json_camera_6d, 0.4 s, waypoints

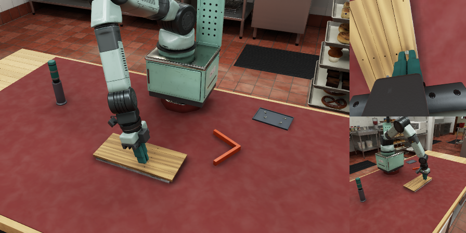R -107 140 1093, 22 84 49, -40 54 -74, 6. Camera 811, -1 -81 -59
{"arm": {"position": [-0.107, 0.140, 1.093], "rotation": [0.888, 0.033, -0.459, -0.402, 0.542, -0.738], "gripper": 0.006}}

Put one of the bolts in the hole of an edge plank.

{"arm": {"position": [-0.112, 0.147, 1.102], "rotation": [0.888, 0.034, -0.459, -0.403, 0.542, -0.738], "gripper": 0.000}}
